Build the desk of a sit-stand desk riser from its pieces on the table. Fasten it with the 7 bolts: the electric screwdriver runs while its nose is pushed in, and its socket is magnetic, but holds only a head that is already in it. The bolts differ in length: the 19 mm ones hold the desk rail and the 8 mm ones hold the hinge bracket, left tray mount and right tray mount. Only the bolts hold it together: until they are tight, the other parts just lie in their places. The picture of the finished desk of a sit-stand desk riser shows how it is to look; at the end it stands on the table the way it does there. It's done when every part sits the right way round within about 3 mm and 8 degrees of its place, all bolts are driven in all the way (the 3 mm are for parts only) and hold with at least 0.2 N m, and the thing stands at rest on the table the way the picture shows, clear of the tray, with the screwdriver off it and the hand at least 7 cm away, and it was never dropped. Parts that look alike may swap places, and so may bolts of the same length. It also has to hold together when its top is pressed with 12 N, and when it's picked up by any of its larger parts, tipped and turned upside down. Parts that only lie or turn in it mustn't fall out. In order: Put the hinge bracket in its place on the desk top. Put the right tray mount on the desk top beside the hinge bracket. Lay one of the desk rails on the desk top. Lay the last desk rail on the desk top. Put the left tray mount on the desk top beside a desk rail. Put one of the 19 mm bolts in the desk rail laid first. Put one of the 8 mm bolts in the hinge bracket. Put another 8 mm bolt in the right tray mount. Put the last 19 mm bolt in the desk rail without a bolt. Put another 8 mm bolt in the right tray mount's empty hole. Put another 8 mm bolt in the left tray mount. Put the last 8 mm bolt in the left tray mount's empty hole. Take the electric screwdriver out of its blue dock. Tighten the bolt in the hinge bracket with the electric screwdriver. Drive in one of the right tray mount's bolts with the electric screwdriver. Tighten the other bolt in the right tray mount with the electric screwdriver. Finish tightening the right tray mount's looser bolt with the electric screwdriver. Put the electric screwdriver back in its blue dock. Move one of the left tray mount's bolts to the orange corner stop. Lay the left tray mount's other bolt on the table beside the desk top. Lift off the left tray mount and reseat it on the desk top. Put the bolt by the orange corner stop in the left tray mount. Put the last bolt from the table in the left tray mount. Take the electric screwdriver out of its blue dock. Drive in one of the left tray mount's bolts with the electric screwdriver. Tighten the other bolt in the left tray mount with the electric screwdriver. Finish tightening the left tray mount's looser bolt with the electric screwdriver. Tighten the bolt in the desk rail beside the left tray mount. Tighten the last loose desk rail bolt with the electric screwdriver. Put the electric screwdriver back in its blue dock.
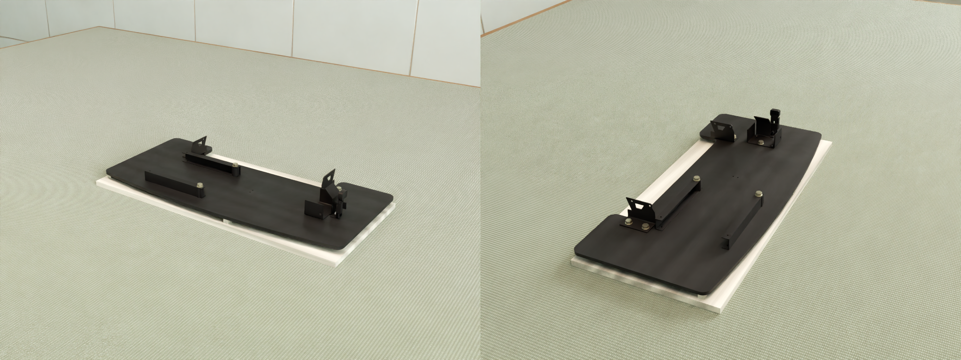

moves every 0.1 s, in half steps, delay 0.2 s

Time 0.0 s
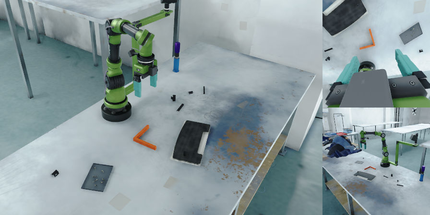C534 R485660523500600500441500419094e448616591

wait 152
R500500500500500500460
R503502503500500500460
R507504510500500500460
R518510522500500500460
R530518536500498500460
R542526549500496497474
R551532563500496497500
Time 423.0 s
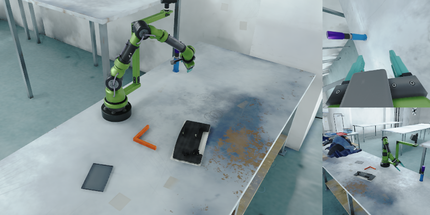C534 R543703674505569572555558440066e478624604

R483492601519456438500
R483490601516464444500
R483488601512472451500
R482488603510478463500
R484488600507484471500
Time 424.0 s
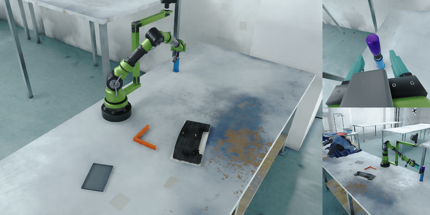C534 R534698726506547588600501492066e494636614

hold
hold
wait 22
R502502504
R500506511
R501512523
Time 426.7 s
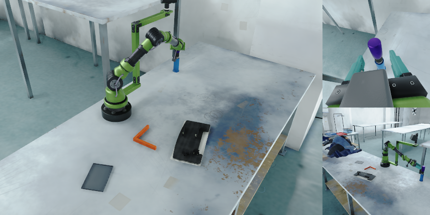C534 R533698728507547588600500492066e494637616

R503520538
R505526551
R504526552
R503524544
R504518534
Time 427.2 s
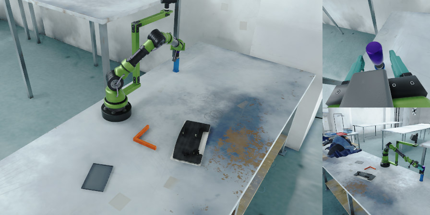C534 R534702736507547588600501492066e497642623

R502512521
R499506513500500500460
R500502506500500500460
R500500503500500500460
R500500500500500500460
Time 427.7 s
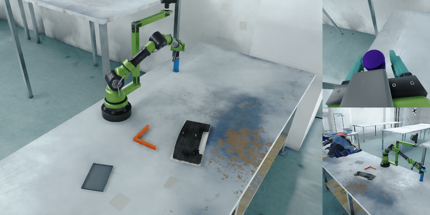C534 R534707744507547588600500492066e498647631

R500500500500500500460
R500500500500500500490
R500500500500500500490
R500500500500500500490
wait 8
Re525518479
hold
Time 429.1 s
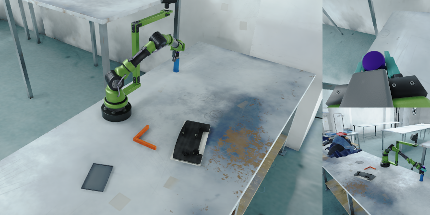C534 R535707745507547588600501492042e498647631

R501500499
hold
hold
hold
hold
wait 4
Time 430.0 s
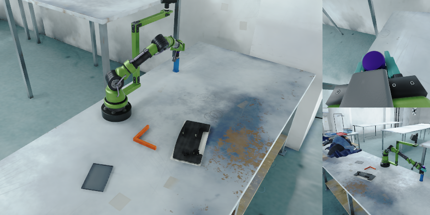C534 R535706745507546588600501492042e502650628

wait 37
R499494499
R499486499
R499466499
R497444500
R499424499
R500410497e470462494
R499408486
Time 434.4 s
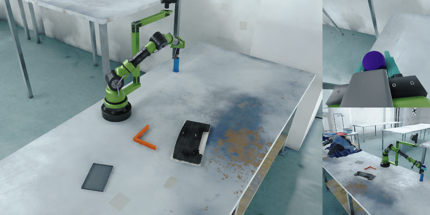C534 R534700744507547588600501492042e498646629

R503414467
R503434443500502500500
R504462416
R500484402500504500500
R500500397500504500500e470466423
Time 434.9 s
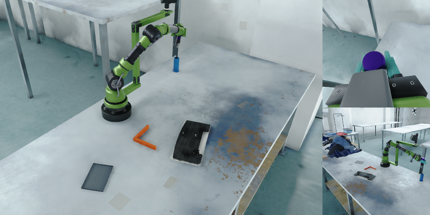C534 R535678737508547588600501491042e489634622

R499508398500506500500
R497510400500506500500
R497514400500508500500
R499516401500510500500
R500516400500510500500
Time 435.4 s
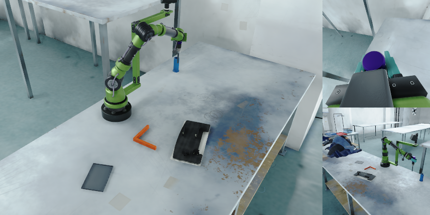C534 R534677709513547588599500486042e481625602

R502518398500510500500
R503516397500510500500e445484471
R503514397500512500500
R501512395501512499500
R497512397503510500500
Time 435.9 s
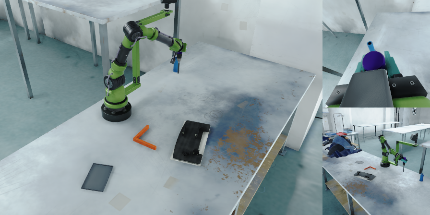C534 R535681681522547586597500476042e467620589

R497510397501510501500e450486519
R500508397500512500500
R502510398501512499500
R502512398501512499500
R502512398500512500500
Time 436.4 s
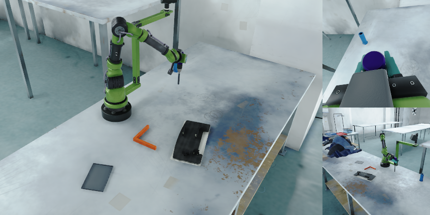C534 R534685652531546583593500465042e452616593

R501512395500512500500
R501510395501512499500
R499510395501512499500
R496512395500512500500e495508458
R494512397500512500500e496510461
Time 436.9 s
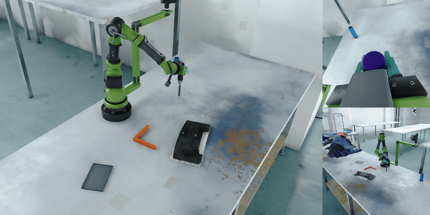C534 R534688624541546579589500454042e449616589

R487510399501512499500e497508470
R480510400500512500500e499506480
R473512405500512500500e499504486
R468512408500512500500
R464512409500510500500e495506479
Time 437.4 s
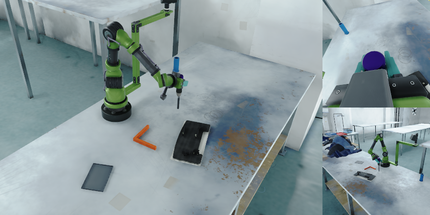C534 R531691596550545574583500444042e447618580

R458512410500510500500e498508479
R454510411500508500500e498508476
R450510413500508500500
R446510414501506499500e493514466
R444510413501506499500
